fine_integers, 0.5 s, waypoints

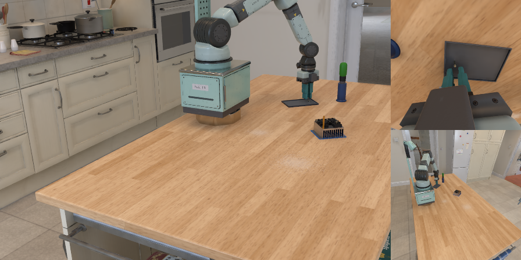R 261 402 29, 0 0 -100, -53 -85 0, 14. Camera 955 -1664 642, -51 79 -34, 85 53 -4
26123,40177,2892,-30200,8601,-35,1446

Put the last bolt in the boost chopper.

26070,40132,1602,-30193,8601,-30,1446
